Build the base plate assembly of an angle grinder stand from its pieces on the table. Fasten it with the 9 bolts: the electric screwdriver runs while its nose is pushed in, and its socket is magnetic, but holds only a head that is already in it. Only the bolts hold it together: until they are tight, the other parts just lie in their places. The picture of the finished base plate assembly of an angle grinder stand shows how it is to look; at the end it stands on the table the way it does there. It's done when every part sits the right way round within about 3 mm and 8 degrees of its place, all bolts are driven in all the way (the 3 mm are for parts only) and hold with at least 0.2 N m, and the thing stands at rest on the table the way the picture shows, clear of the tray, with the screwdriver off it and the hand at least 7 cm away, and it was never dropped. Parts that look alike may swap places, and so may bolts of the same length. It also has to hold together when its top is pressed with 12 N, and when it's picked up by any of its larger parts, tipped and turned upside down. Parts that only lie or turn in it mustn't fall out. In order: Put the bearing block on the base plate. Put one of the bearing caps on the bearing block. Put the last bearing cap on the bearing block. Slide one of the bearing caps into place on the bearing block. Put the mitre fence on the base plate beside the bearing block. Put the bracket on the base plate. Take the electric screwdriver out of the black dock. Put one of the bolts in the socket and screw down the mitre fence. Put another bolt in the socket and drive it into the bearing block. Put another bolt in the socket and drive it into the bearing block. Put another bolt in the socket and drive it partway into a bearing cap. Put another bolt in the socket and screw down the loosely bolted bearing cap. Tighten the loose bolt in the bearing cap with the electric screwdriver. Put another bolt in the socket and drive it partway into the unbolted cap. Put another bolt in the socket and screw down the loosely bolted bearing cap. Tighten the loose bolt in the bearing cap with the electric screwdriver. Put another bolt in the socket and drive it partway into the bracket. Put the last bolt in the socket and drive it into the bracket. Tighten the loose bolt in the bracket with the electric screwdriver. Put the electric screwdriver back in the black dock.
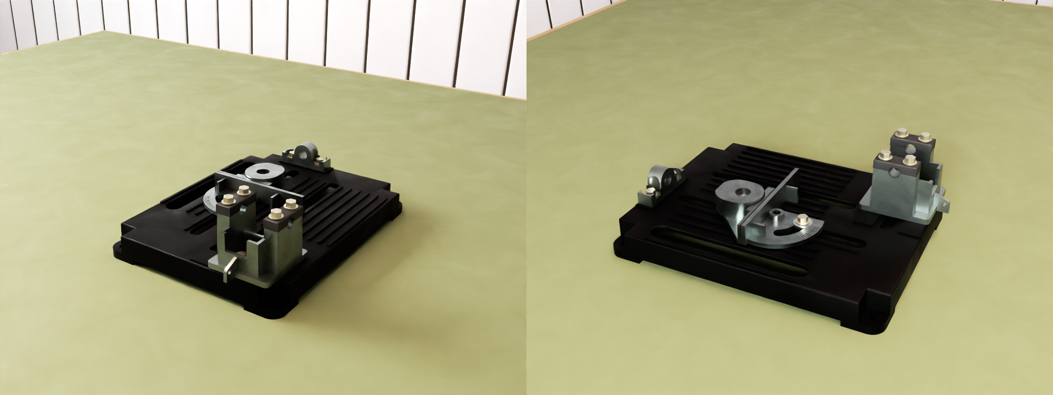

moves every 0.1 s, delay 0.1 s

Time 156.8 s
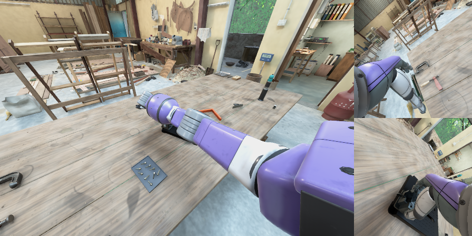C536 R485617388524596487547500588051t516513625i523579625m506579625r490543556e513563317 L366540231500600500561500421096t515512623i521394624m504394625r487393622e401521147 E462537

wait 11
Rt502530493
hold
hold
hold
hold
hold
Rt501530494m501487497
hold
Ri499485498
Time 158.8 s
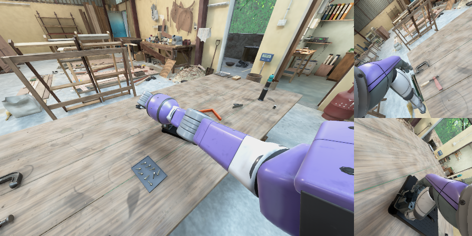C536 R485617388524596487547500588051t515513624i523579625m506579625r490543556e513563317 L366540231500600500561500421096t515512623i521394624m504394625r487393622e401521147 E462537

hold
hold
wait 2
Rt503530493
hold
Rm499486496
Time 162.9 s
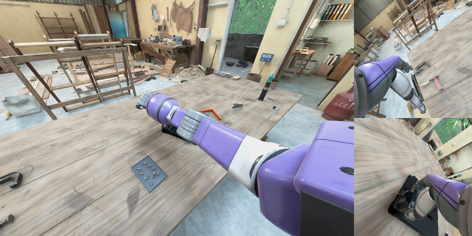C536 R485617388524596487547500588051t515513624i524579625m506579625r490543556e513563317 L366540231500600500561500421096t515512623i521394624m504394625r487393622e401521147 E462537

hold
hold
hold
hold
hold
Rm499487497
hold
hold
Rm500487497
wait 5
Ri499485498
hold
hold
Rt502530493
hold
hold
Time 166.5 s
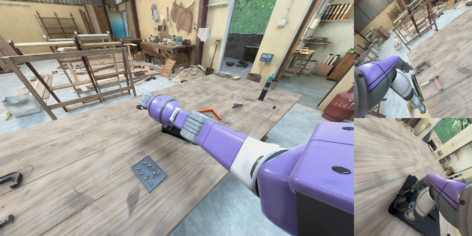C536 R485618388522597489547500588051t515514624i524579625m506579626r490543556e516565318 L366540231500600500561500421096t515512623i521394624m504394625r487393622e401521147 E462537

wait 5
R499501501
hold
R499501500
R499501499
hold
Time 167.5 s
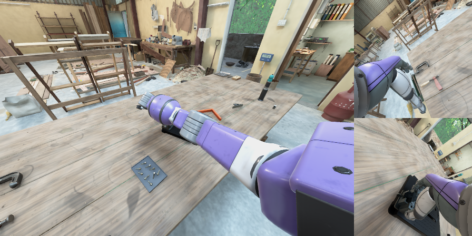C536 R485618388522597489547500588051t515513624i524579625m506579626r490543556e515565318 L366540231500600500561500421096t515512623i521394624m504394625r487393622e401521147 E462537

R500500499
hold
hold
R501500501
hold
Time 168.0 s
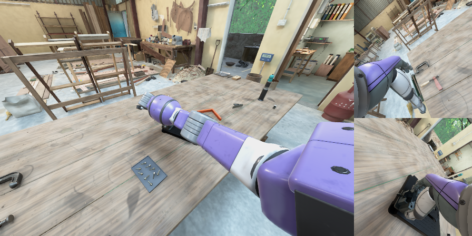C537 R486615389522597489546500589051t515514624i524579625m506579626r490543556e518562319 L368537232500600500562500421096t515512623i521394624m504394625r487393622e404518147 E462537

R500500501
R499500501
hold
R499500500t503530494
hold
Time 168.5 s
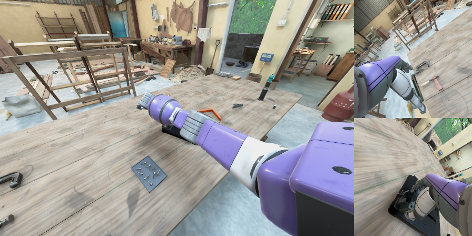C536 R485618388522597488547500588051t515513624i524579625m506579626r490543556e515565318 L366540231500600500561500421096t515512623i521394624m504394625r487393622e401521147 E462537

R500500499
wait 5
Rt501515498i499492499m500493498
Rt500501500i500499500m500499500
Rt500499500i500501500m500501500
Rt500499500i500501500m500501500
Rt500499500i500502500m500502500
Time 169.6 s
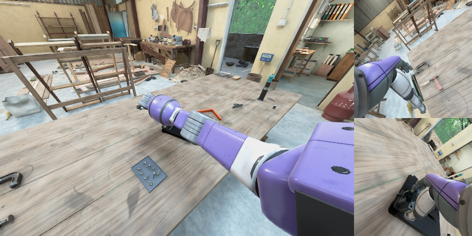C536 R485618387522597489547500588056t515511624i524582625m506581626r490543556e516565318 L366540231500600500561500421096t515512623i521394624m504394625r487393622e401521147 E462537

Rt500498500i500502500m500502500
Rt500496500i500505500m500504500r500499504
Rt500497500i500503500m500503500r500499505
Rt500496500i500504500m500504500r500499505
Rt500498500i500502500r500499505
Rr500499504
Rr500499504
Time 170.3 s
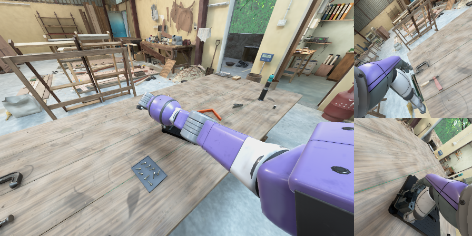C536 R485618387522597489547500588066t515506625i524587625m506587626r490541562e516566318 L366540231500600500561500421096t515512623i521394624m504394625r487393622e401521147 E462537

hold
hold
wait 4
R500498500t500498500i499502500m500502500
R500494500
R500488500i500501500
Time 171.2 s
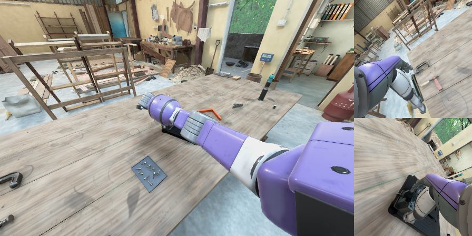C536 R485617387522597489547500588068t515505625i524589625m506588626r490540566e516565318 L366540231500600500561500421096t515512623i521394624m504394625r487393622e401521147 E462537

R501484500
R501481501
R500480501
R500484500
R500492500
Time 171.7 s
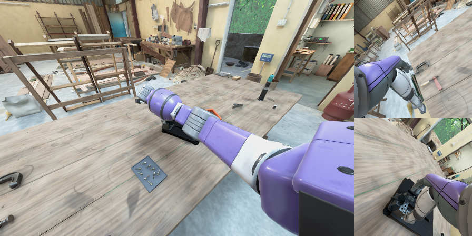C536 R485608388522597489547500588070t515504625i524589625m506589626r490540566e518563319 L366540231500600500561500421096t515512623i521394624m504394625r487393622e401521147 E462537

hold
R500500500
hold
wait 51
R500500499500497501500
R500499497501493502500
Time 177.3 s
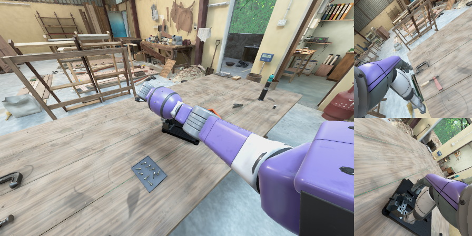C536 R485607388522597489546500589070t515504625i524589625m506589626r490540566e518562320 L366540231500600500561500421096t515512623i521394624m504394625r487393622e401521147 E462537

R501498494502488503500
R501497492502483504500
R502497489503479505500
R502496486504475506500
R503495483504473506500e550508497
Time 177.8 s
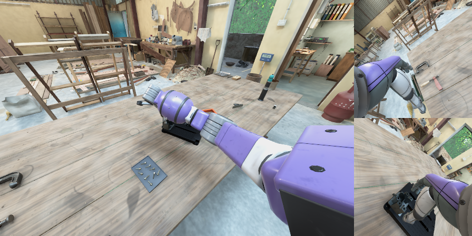C536 R486606384517598499518497598070t515504625i524589625m506589626r490540566e533569320 L366540231500600500561500421096t515512623i521394624m504394625r487393622e401521147 E462537

R503493481504473506500
R503492480504473506500
R503491479504472507500
R504490477503473507500
R505490474503473507500
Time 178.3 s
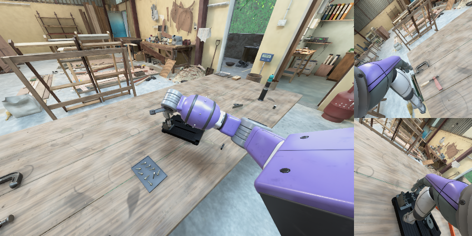C536 R486602374503599513468488594070t515504625i524589625m506589626r490540566e559572317 L366540231500600500561500421096t515512623i521394624m504394625r487393622e401521147 E462537

R504490472503473507500
R504489469504473507500e544476489
R505491470503476506500
R506494471502480505500
R505497475501486504500
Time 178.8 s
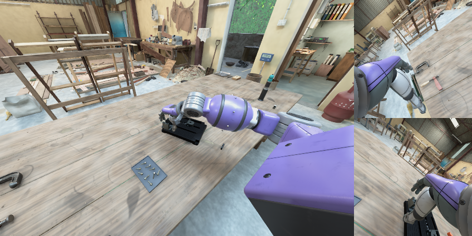C536 R488596358486597518431477568070t515504625i524589625m506589626r490540566e582562311 L366540231500600500561500421096t515512623i521394624m504394625r487393622e401521147 E462537

R503501479501490503500
R501502487
hold
hold
hold
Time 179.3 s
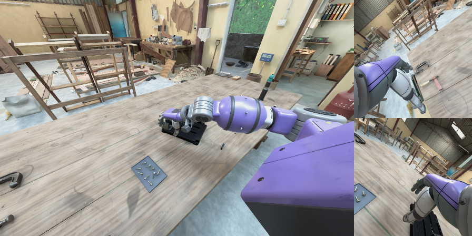C536 R489596351480596517424474559070t515504625i524589625m506589626r490540566e589556308 L366540231500600500561500421096t515512623i521394624m504394625r487393622e401521147 E462537

hold
R501500500500499500500
B500499500
B499496500
B498493500
B497489500
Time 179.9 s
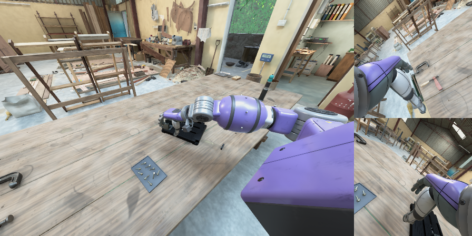C537 R491593352480597517423474558070t515504625i524589625m506589626r490540566e592552310 L368537232500600500562500421096t515512623i521394624m504394625r487393622e404518147 E462537

B496486500
B495482500
B495480500
B494477500
B493475499
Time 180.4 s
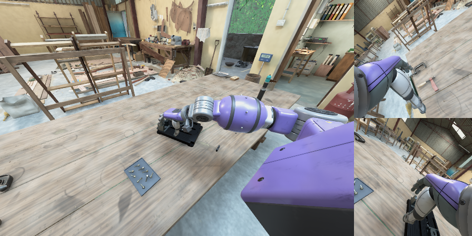C537 R493595355480597517423474559070t515504625i524589625m506589626r490540566e593553312 L369538236500600500561500421096t515512623i521394624m504394625r487393622e405519151 E462537

B493472499
R500500500 B492469500
B492467500
B491466500
B491465500
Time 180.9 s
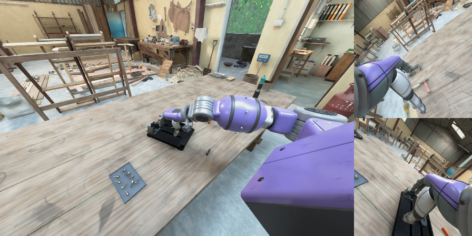C537 R492594354480597517423474558070t515504625i524589625m506589626r490540566e592553311 L369538234500600500561500421096t515512623i521394624m504394625r487393622e405519149 E462537

B490463500
B490461499
B490461499
B490460500
B489460500
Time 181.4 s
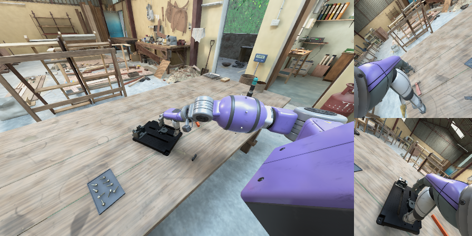C538 R487598355480597516421474556070t515504625i524589625m506589626r490540566e589557315 L368541232500600500563500423096t515512623i521394624m504394625r487393622e406523149 E462537

B489460500
B490461499
B490462500
B490462500
B491464500
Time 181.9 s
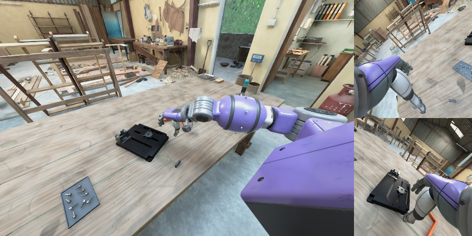C538 R491594355480597517423474559070t515504625i524589625m506589626r490540566e592553311 L368537236500600500561500421096t515512623i521394624m504394625r487393622e403519151 E462537

B491465499
B491467499
B492469500
B493471500
B493473500
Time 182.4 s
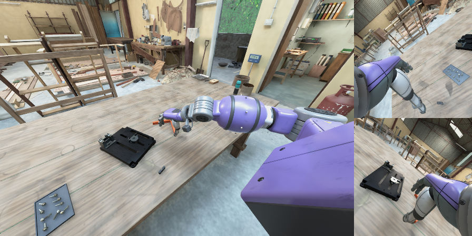C537 R494592354480597517423474558070t515504625i524589625m506589626r490540566e594551311 L371536234500600500561500421096t515512623i521394624m504394625r487393622e406517150 E462537

B493476500
B494479500
B495482500
B496485500
B497488500
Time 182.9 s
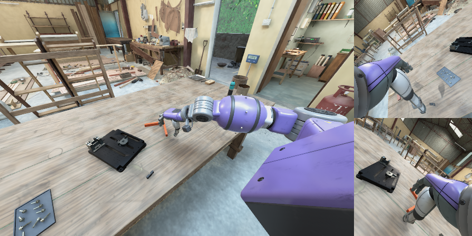C537 R494595354480597517423474558070t515504625i524589625m506589626r490540566e595554312 L371538235500600500561500421096t515512623i521394624m504394625r487393622e407519150 E462537

B498491500
B499495500
hold
hold
hold
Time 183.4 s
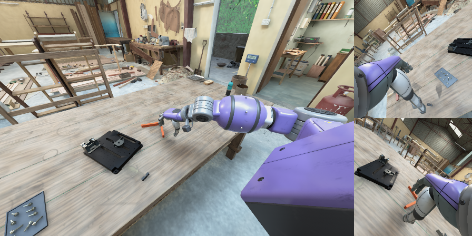C537 R489594352480597516422474557070t515504625i524589625m506589626r490540566e590553311 L368538230500600500563500422096t515512623i521394624m504394625r487393622e406519146 E462537

hold
hold
hold
hold
hold
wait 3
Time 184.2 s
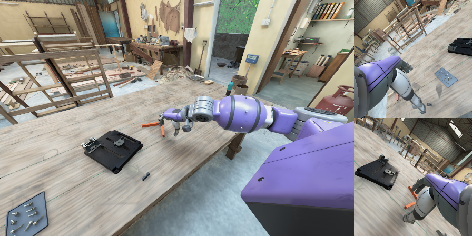C537 R489594352480597516422474557070t515504625i524589625m506589626r490540566e591553311 L369538230500600500563500422096t515512623i521394624m504394625r487393622e406519146 E462537

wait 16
Li499500500m500510500r500504501
Li497500500m500534493r500524499
Li495500500m501554471r501557481
Li495500500m502547457r502558455
Lm502525463r503536450
Lm501507481
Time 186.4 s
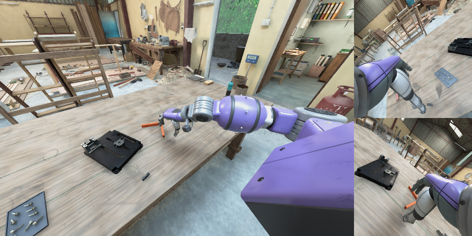C537 R489594352480597516422474557070t515504625i524589625m506589626r490540566e591553311 L369538230500600500563500422075t515512623i516395624m505449597r488451601e406519146 E462537

Lm500502493
Lm500501495r500499495
Lm500500496
hold
hold
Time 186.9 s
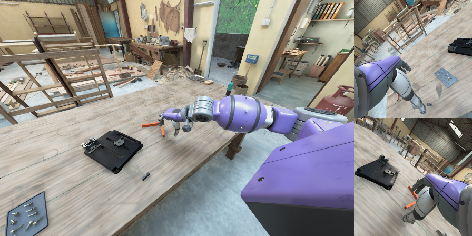C537 R489594352480597516422474557070t515504625i524589625m506589626r490540566e591553311 L369538230500600500563500422072t515512623i515395624m506457575r490460567e406519146 E462537

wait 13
L500501500t500497501i500508502
L499508499500504500500t500492502i500510502
L498517498500509500500t500489501i500511501
L498529500500514500500t500488500i500512500e485567518
Re500500500 L500538502500518500500t500490500i500511500e492566519
L507544505499521501500t500489500i500510500
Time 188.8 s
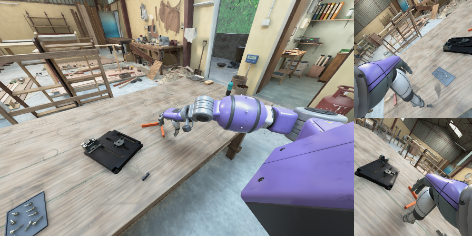C537 R489594352480597517422474557070t515504625i524589625m506589626r490540566e591554311 L368544230499600501553501415053t515500625i515409625m506456574r490459566e402537151 E462537

L513545510499522502500t500490500i500505500
L519547516499522501500t500496500i500503500
L524542520499521502500t500497500
L529538522499518502500t500498500i500504500
L532536524500517503500t500487499i501514499m500500498r500500497
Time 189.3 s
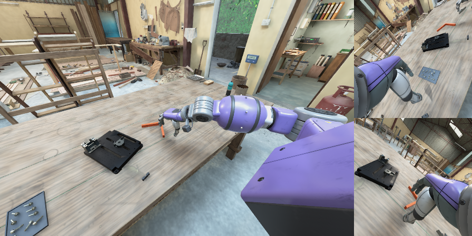C537 R489594352480597516422474557070t515504625i524589625m506589626r490540566e591553311 L375568237497600500516500401037t515489625i515419626m506456574r490459566e404559156 E462537

L533534526500516503500t501476496i502524495m500500497
L534532528500515503500t500502500i500496500m500500501r500500501e503519514
L535528529501513504500m500500502
L536525529502512504500i499485502r500500502
L539525529502512505500
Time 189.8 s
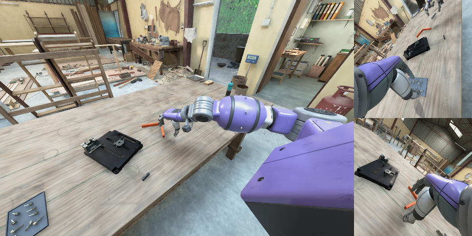C537 R489595352480597517422474557070t515504625i524589625m506589626r490540566e591553311 L393586251491600501488500401027t515482624i516424625m506456574r490460566e405569162 E462537

L539524529501511505500
L539521531502511505500
L538518531502510505500
L538518531503509506500e511525533
L538518531503509506500
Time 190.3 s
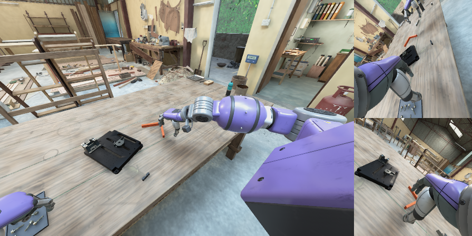C537 R489595352480597517422474557070t515504625i524589625m506589626r490540566e591554311 L413599268482598506467500405034t515487624i515420625m506456574r490459566e407580176 E462537

L540517531503509506500
L540514530504508507500
L542514530504507507500
L542514531505507507500
L542513531505506507500
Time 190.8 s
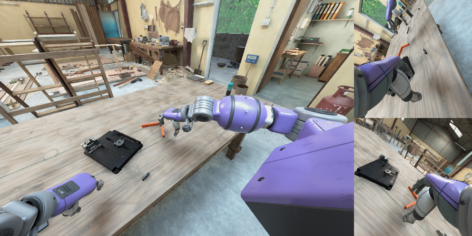C537 R489594352480597517422474557070t515504625i524589625m506589626r490540566e591553311 L434607285471595515453499411034t515487624i515420625m506456574r490459566e415591194 E462537

L542512530505506508500
L543512530506506508500
L543511530507505509500
L541510529507504509500
L536509526506503508500e523505523
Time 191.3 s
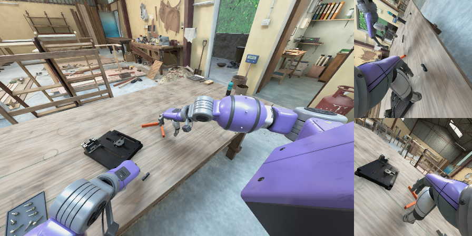C537 R489594352480597517422474557070t515504625i524589625m506589626r490540566e591553311 L456613303459587527444500417034t515487624i515420625m506456574r490459566e429598211 E462537

L525512518504502505500
L511515509502501502500
L504512503
L501504500501500500500
L500500500
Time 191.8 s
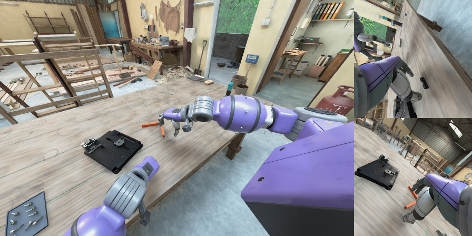C537 R489594352480597516422474557070t515504625i524589625m506589626r490540566e591553311 L466619312453582533442500419034t515487624i515420625m506456574r490459566e437600217 E462537

hold
hold
hold
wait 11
L501505500
L501510500500500501500
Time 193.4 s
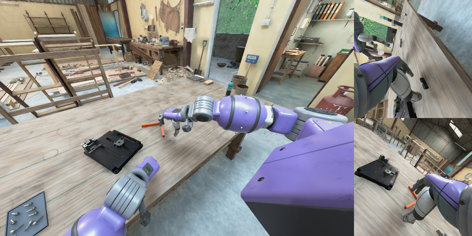C537 R489594352480597516422474557070t515504625i524589625m506589626r490540566e591553311 L466619312453582534442500419034t515487624i515420625m506456574r490459566e437600217 E462537

L501512500
L500513500
L500513499
L500512499
L500507500
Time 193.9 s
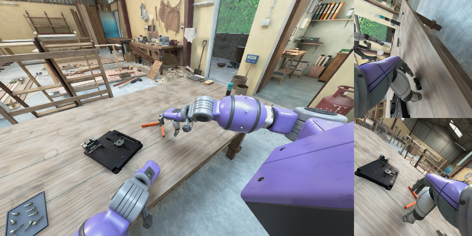C537 R489594352480597516422474557070t515504625i524589625m506589626r490540566e591553311 L467625311452581534442500419034t515487624i515420625m506456574r490459566e438602215 E462537

L500503500
hold
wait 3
Lt500495500i500503500
Lt500493500i500505500
Li500505500
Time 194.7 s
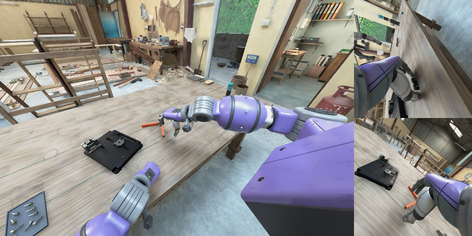C537 R489594352480597516422474557070t515504625i524589625m506589626r490540566e591553311 L467627311452581534442500419031t515485625i515421625m506456574r490459566e438602214 E462537

Lt500495500i500505500
Lt500496500i500505500
Lt500496500i500505500
Lt500496500i500505500
Lt499500500i500501500
Lt500496499i500505499m500500499r500500499
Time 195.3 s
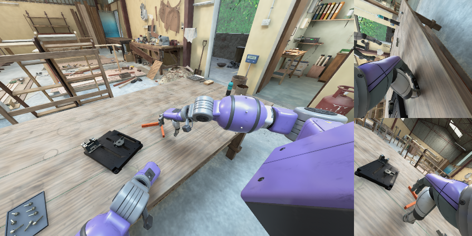C537 R489594352480597516422474557070t515504625i524589625m506589626r490540566e591553311 L467627311452581534442500419021t515478625i515428626m506456574r490459566e438602214 E462537

Lt501491498i501509498m500500497r500500497
Lt501489498i501510498
Li501511498m500500497r500500497
Lm500500497r500500497
Lm500500497r500500497
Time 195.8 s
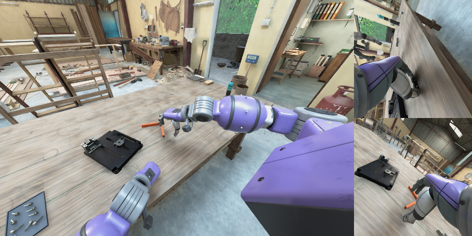C537 R489594352480597516422474557070t515504625i524589625m506589626r490540566e591553311 L467627311452581534442500419019t515477624i515430625m506456571r490459563e438602214 E462537

Li501510498m500500497r500500497
Lm500500497r500499497
Lm500500497
Lm500500497r500499497
Lm500500497
Lm500499498r500499498
L500499500
L500496501m500499499
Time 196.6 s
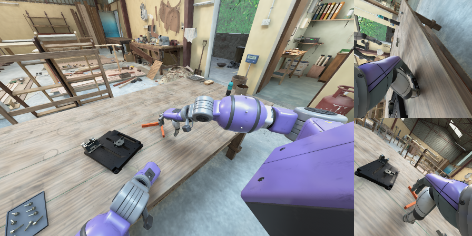C537 R489594352480597516422474557070t515504625i524589625m506589626r490540566e591553311 L467627311452581534442500419019t515477624i515430625m506455563r490458556e438602214 E462537

L500492501
L500488500e496496505
L500486500
L500484500
L500484501
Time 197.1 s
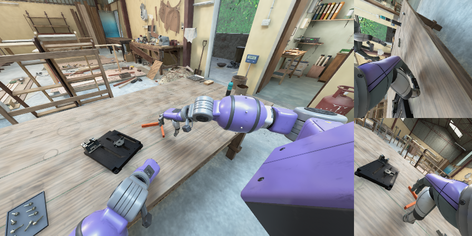C537 R489594352480597516422474557070t515504625i524589625m506589626r490540566e591553311 L467621312452581534442500419020t515477624i515430625m506455562r490457556e437601216 E462537

L500490501
hold
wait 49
L499500499
L491499497501498497500
L481498495502495493500
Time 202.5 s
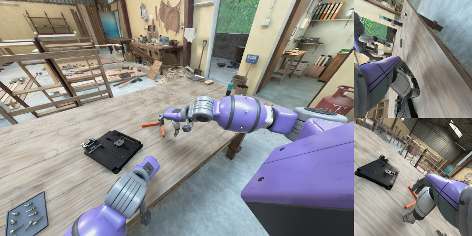C537 R489594352480597516422474557070t515504625i524589625m506589626r490540566e591553311 L466618312452581534442500419020t515477624i515430625m506455562r490457556e436600218 E462537

L468497493503491489500
L457495492504488485500
L451493492504486482500
L448489494504485481500
L449488498504485481500
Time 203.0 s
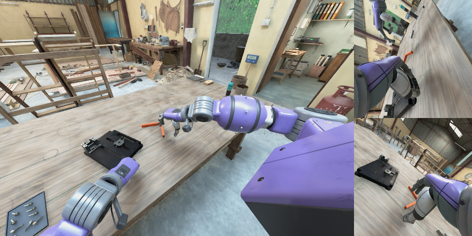C537 R489594352480597516422474557070t515504625i524589625m506589626r490540566e591553311 L449616308466589532459516410020t515477624i515430625m506455562r490457556e429600206 E462537

L448488501505484481500
L449488504505484481500
L451488507505485481500
L454487510505485481500
L456487511505485481500
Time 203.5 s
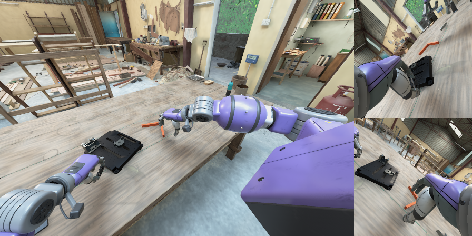C537 R489594352480597516422474557070t515504625i524589625m506589626r490540566e591553311 L422609308490594534495533406020t515477624i515430625m506455562r490457556e423597199 E462537

L458487515505484480500
L462489517505484481500
L466490520505485482500
L468491521505485481500
L472492523505484481500
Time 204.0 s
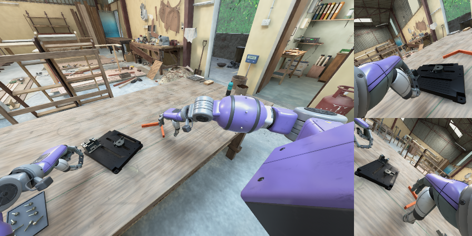C537 R489594352480597517422474557070t515504625i524589625m506589626r490540566e591553311 L402603316513589543534537413020t515477624i515430625m506455562r490457556e421594207 E462537

L476494524505484481500
L481496527505484481500
L487498529504485482500
L492500532504484481500e506490527
L496502532505484481500e502488522
